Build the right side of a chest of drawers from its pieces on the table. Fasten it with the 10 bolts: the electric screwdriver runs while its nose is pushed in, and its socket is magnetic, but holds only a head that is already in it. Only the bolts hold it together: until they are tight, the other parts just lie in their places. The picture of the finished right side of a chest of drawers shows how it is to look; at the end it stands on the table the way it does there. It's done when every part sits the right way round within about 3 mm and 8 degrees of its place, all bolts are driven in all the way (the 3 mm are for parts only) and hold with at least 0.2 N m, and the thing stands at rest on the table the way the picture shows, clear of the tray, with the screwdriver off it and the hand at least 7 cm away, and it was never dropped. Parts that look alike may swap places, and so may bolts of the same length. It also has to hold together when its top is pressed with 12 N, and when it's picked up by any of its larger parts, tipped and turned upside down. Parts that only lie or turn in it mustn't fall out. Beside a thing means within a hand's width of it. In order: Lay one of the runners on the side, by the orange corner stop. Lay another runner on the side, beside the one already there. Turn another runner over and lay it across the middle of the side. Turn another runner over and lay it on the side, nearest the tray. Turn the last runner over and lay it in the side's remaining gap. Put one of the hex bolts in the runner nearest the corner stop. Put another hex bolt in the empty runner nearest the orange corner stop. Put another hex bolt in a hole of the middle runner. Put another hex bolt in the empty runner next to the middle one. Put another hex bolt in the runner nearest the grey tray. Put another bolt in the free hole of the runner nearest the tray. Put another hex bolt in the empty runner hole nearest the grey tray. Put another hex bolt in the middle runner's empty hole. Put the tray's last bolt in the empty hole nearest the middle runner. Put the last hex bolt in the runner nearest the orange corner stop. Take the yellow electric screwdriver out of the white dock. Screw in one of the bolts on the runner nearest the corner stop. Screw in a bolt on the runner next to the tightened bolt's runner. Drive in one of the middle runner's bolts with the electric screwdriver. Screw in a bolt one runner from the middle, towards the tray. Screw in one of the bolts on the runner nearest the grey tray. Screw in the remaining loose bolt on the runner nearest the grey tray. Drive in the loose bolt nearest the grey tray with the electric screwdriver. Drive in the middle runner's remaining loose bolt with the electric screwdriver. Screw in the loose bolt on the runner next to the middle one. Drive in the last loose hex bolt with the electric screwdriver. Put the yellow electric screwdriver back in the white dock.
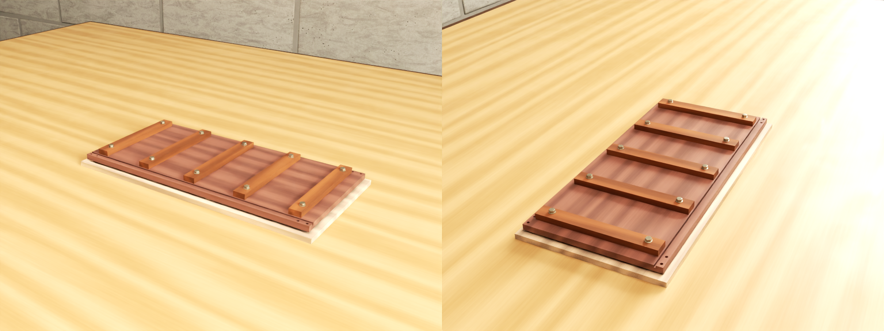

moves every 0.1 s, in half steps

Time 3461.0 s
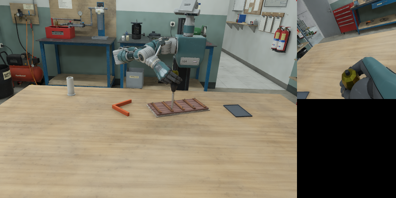C522 R541583521583556503500505400000t515539621i522549623m508549623r490544555l478542551e459575614

Rm498488492
Ri497485493m497487491
Rm498488492
Rm499489493
Ri497483491
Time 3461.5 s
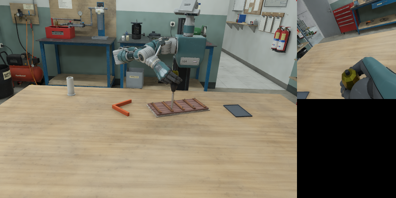C522 R541583521583556503500505400000t515539621i521550624m506549623r490544555l478542551e459575614

Ri497482491
hold
Ri497486493
Ri496487494
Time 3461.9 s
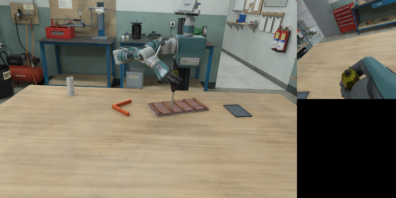C522 R541583521583556503500505400000t515539621i522550623m506549623r490544555l478542551e459575614

Ri497485493
Ri496486493
Ri496494498
Ri496488494
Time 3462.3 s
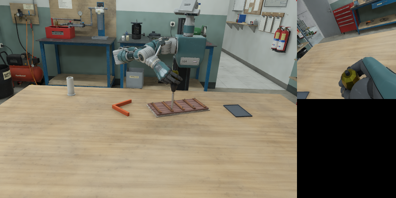C522 R541583521583556503500505400000t515539621i525549623m506550623r490544555l478542551e459575614

Ri496491496
Ri495487494
hold
Ri496486493
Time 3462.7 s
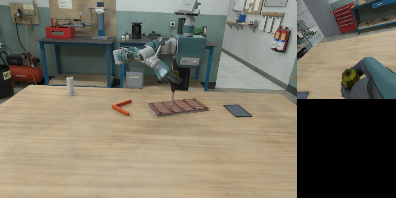C522 R541583521583556503500505400000t515540621i519552624m505550623r490544555l478542551e459575614

Rt502530485i498478488m499490494
Rt501530485i498477488
Ri497483492m499488493
Rt502531484i497488494m497486490
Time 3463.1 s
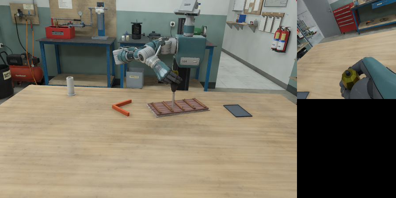C522 R541583521583556503500505400000t515539621i523549623m506550623r490544555l478542551e459575614

Rm497487491
Ri497484492m500489493
Rt501530485i498479490
Ri498480490
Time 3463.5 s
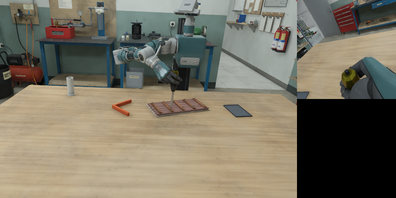C522 R541583521583556503500505400000t515539622i522550623m503550623r490544555l478542551e459575614

Ri497484492m502492495
Rt501531484i497486493m502493496
Rm501491495
Ri497484492m499488492
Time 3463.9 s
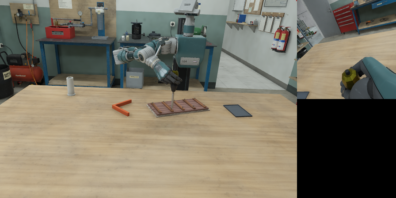C522 R541583521583556503500505400000t515540621i521551623m504550624r490544555l478542551e459575614

Ri497482491m500489493
Rm501490494
Ri497486493m499487492
Ri496490496m497486491
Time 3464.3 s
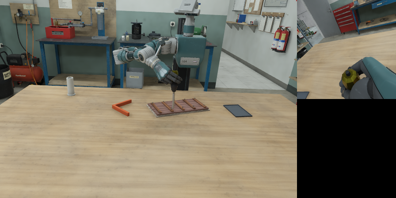C522 R541583521583556503500505400000t515540621i523549623m506550623r490544555l478542551e459575614

Ri497489495
Ri497483492m499488493
Ri496483492
Ri496494497m499487492
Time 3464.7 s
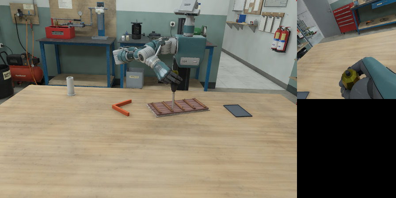C522 R541583521583556503500505400000t515540621i524549623m507550623r490544555l478542551e459575614

Ri496490496
Ri496489495
Ri496487494m500488493
Ri496484493m500489494
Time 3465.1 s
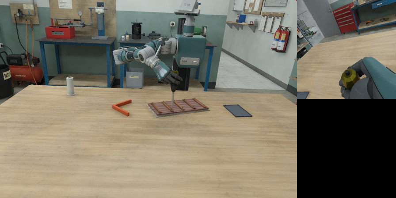C522 R541583521583556503500505400000t515539621i525549623m504550624r490544555l478542551e459575614

Ri495488495
Ri495491496
Ri496483491m500489493
Rt500529485i497480489
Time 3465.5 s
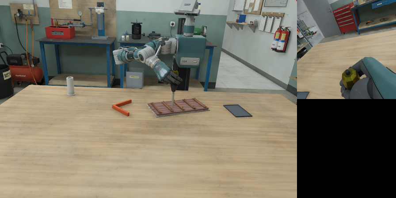C522 R541583521583556503500505400000t515540621i523550623m505550624r490544555l478542551e459575614

Ri496483491
Rt500530485i496487494m500488493
hold
Ri496490496
